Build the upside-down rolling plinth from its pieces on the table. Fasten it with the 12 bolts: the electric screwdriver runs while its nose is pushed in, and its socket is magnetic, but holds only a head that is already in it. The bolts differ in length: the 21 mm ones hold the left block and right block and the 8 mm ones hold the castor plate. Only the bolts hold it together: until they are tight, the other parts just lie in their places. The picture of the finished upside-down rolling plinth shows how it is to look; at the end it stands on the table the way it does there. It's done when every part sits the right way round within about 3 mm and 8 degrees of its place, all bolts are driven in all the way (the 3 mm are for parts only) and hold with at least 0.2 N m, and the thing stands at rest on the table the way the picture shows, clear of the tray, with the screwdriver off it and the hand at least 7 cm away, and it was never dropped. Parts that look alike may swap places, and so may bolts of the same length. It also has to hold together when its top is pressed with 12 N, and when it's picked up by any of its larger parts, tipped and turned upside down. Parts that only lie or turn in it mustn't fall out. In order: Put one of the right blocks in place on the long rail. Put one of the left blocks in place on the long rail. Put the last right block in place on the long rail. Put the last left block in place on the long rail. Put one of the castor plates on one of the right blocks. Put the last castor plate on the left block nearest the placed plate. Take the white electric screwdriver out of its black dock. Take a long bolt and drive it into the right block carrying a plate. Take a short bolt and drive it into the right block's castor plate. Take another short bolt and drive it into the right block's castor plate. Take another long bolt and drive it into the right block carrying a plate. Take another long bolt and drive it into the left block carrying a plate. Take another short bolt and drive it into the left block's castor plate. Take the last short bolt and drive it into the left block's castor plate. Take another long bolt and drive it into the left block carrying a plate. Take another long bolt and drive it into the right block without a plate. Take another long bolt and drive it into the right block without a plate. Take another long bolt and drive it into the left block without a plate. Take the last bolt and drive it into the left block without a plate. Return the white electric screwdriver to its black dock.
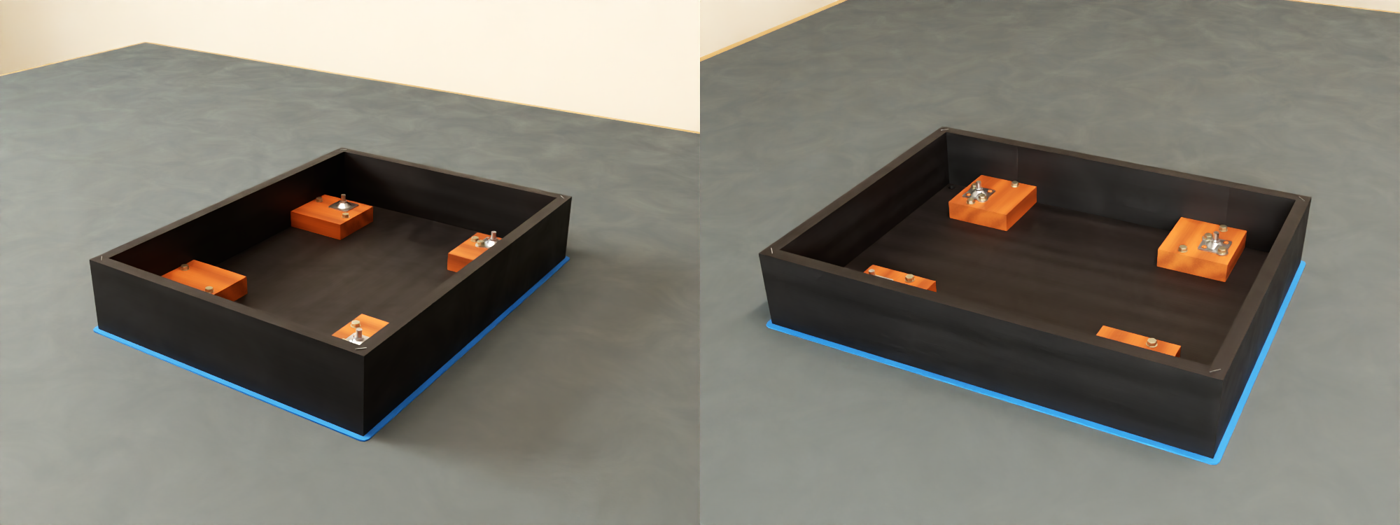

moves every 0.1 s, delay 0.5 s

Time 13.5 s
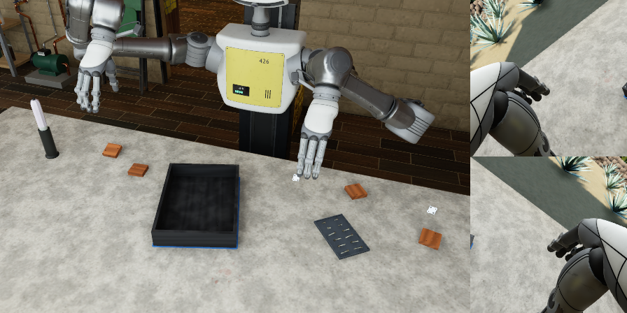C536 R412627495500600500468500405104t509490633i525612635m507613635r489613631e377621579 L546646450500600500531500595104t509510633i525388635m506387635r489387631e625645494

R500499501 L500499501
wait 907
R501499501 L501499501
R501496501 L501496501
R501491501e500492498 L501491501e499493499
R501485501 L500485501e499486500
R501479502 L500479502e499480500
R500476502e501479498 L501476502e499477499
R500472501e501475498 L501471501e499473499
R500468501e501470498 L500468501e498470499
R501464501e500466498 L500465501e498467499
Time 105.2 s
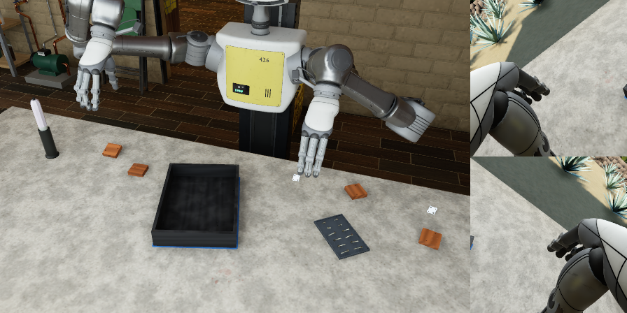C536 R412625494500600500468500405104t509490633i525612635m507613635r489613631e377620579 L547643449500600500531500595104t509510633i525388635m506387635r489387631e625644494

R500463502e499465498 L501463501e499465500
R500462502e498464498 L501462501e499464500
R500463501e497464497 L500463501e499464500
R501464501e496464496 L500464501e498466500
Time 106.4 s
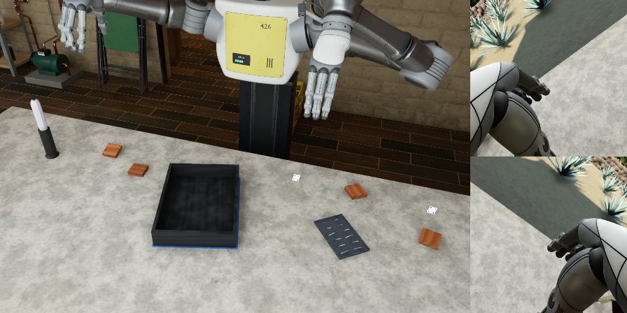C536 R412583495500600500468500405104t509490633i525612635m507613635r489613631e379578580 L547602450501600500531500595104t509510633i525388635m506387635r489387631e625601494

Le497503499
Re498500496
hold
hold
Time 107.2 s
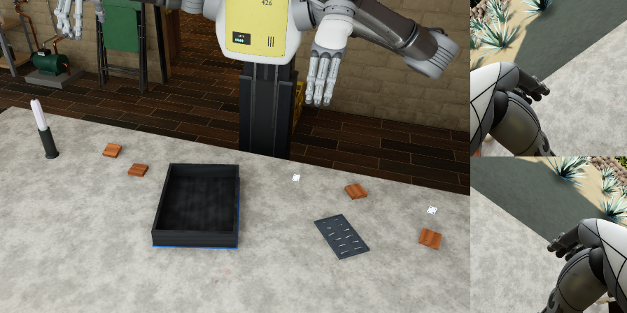C536 R412578495500600499468499405104t509490633i525612635m507613635r489613631e377571579 L546597450500600500531500595104t509510633i525388635m506387635r489387631e625595494

hold
hold
hold
hold
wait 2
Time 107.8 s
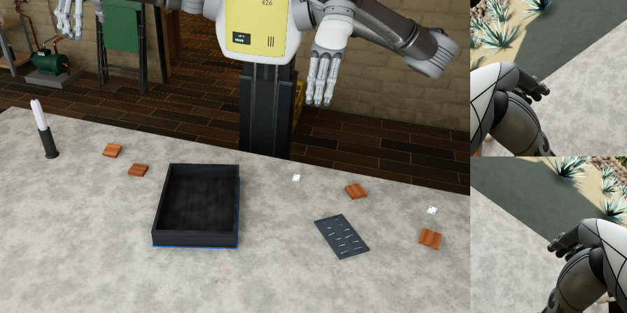C536 R412578495500600500468500405104t509490633i525612635m507613635r489613631e377572579 L547597449500600500531500595104t509510633i525388635m506387635r489387631e625595494

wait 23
R502499501
R505500501499500497500
R509503500499499494500
R514505500499498491500e499507500
R521506500498498487500
R526506501498499482500e498510502
R531506502499499478500e497512504
R535504504499499474500e496515504
R538501506500500469500e496518505
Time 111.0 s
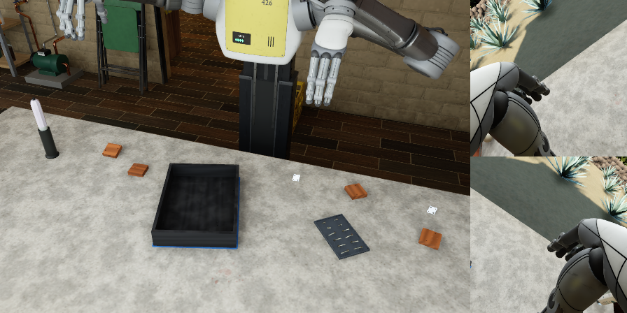C536 R415579494506600499469501405104t509490633i525612635m507613635r489613631e376574579 L547596449500600500531500595104t509510633i525388635m506387635r489387631e625595494

R539495508502501464500e495519507
R539489509505503459500e496523507 Le498503499
R536480510508504455500e496522508
R530473510511505452500e496526509 Le497504498
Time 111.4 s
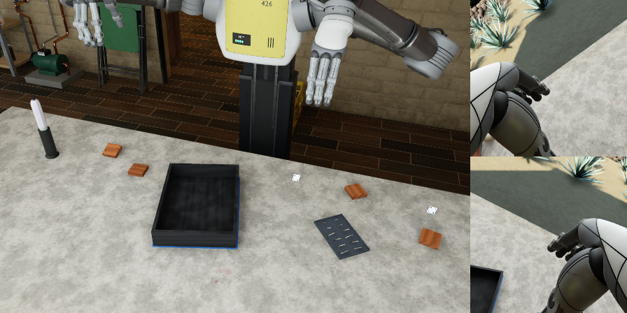C536 R428582494532595497472507404104t509490633i525612635m506613635r489613631e375578581 L547597449500600500531500595104t509510633i525388635m506387635r489387631e625596494

R522463508514506448500e497524510
R511458506518507445500e497528509 Le497504498
R498452501521507444500e498526509
R484454495524506443500e500528507
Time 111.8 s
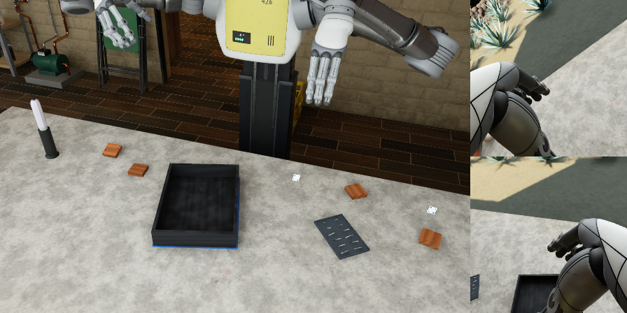C536 R446578497576565499477525406104t509490633i525612635m506613635r489613631e373586584 L547597450500600500531500595104t509510633i525388635m506387635r489387631e625596494

R472453489526504441500e501526505
R462461484528502441500e502527502
R454471477531500442500e504529498
R448481471532498442500e505527495
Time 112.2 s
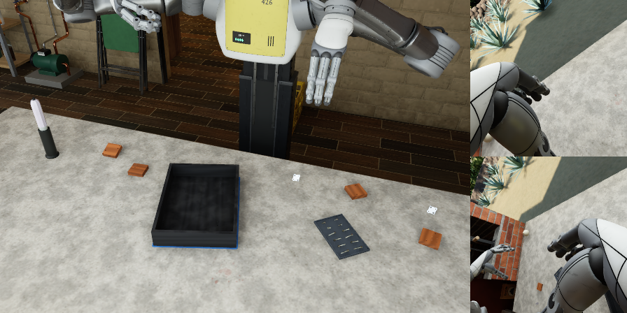C536 R455559499600496497500555417104t509490633i525612635m506613635r489613631e372596589 L547597450500600500531500595104t509510633i525388635m506387635r489387631e625596494

R448496467533496443500e506526494
R451513464536494444500
R458527462538492445500e509526491
R468543462539490447500
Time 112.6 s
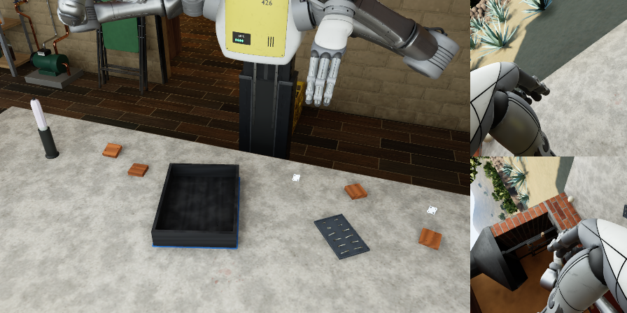C536 R440538493565428475549564441104t509490633i525612635m506613635r489613631e372605591 L547597450500600500531500595104t509510633i525388635m506387635r489387631e625596494

R479559463540489449500
R488574467543489452500e508523495
R494589474546491458500e506520501
R498607487550493465500e504517507
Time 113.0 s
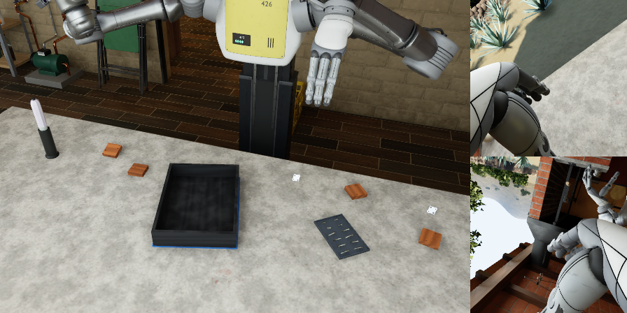C536 R415539476502423436592526472104t509490633i525612635m506613635r489613631e374614589 L547596449500600500531500595104t509510633i525388635m506387635r489387631e625596494

R492621503553497474500e501513515
R487626523553498484500e497506521
R482619541550498493500e494500524
R479608557547496498500e493497525
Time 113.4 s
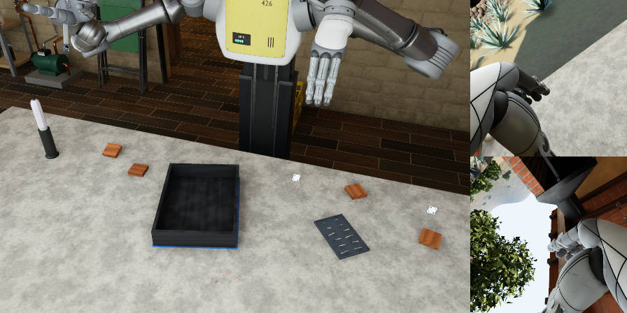C536 R405563460478473406595473485104t509490633i525612635m506613635r489613631e377622588 L547597449500600500531500595104t509510633i525388635m506387635r489387631e625596494

R479593568543494499500e494495524
R481577574539493499500e495493522
R484562577537491499500
R486548576533490498500e495492516
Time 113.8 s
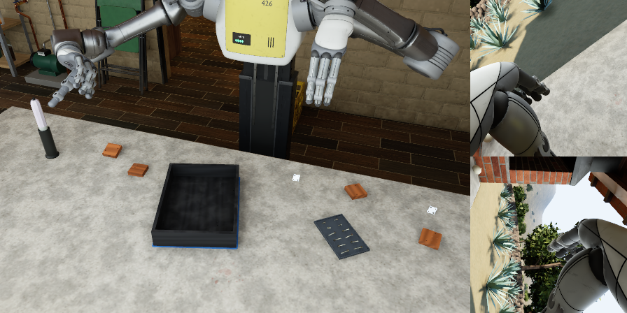C536 R402623463488558419581459458104t509490633i525612635m506613635r489613631e377628598 L547596449500600500531500595104t509510633i525388635m506387635r489387631e625596494

R489535572529490497500
R492526568526491495500
R494516561523491495500e499495509
R495510552519492495500
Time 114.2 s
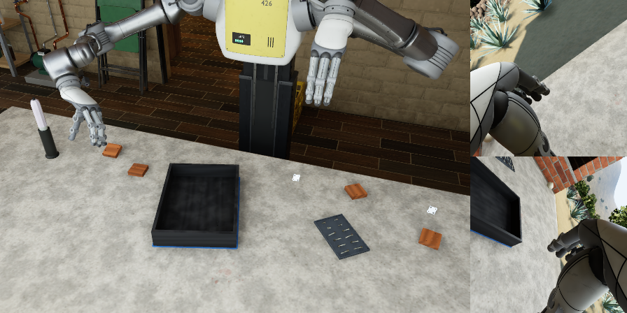C536 R394663495495594465585486449104t509490633i525612635m506613635r489613631e374625610 L546596450500600500531500595104t509510633i525388635m506387635r489387631e625595494

R496506544516493495500
R496503535512494496500
R497500527509495497500
R498499519507497498500
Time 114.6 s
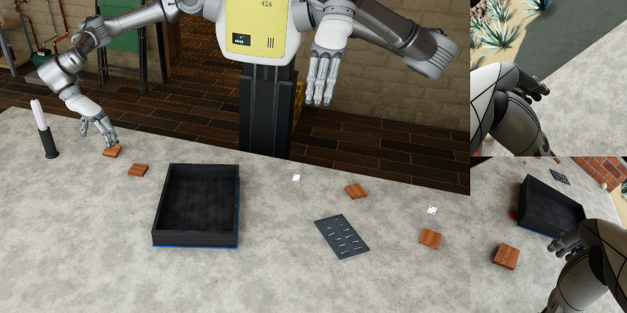C536 R390678526503600504591499459104t509490633i525612635m506613635r489613631e373622618 L546596449500600500531500595104t509510633i525388635m506387635r489387631e625596494

R499499510504498499500
R500499504
hold
hold
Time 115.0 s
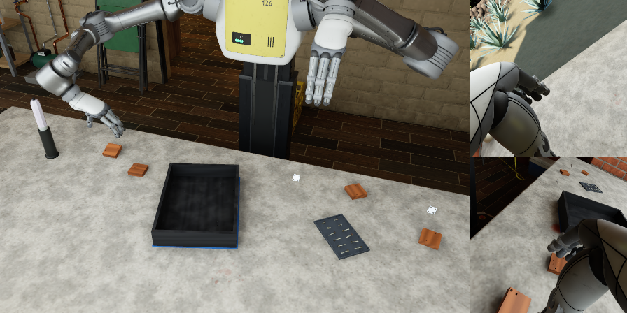C536 R388680545508596525595500468104t509490633i525612635m506613635r489613631e372620622 L546596450500600500531500595104t509510633i525388635m506387635r489387631e625596494

hold
R501499500
hold
hold
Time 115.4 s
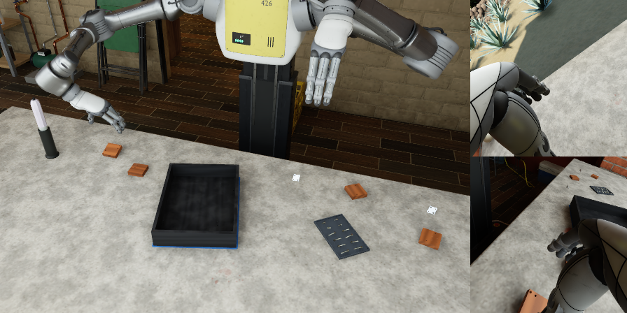C536 R388680549509595530596500470104t509490633i525612635m506613635r489613631e372619622 L546596450500600500531500595104t509510633i525388635m506387635r489387631e625596494

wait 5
Rt500501500i500499500m500499500r500499500
R500501497t501504501i500496501m500495500r500495500
R499504493t500508502i500496501m500497500r500493500
R498506491t500520503i500489502m500493500r500493500
R499506491t501529503i499484503m500491501
R499507492500500500500t500531500i499483502m500490500
R500509493t500529496i499484500m500491500r500498500
R501517497t499516496m500494500r500497500
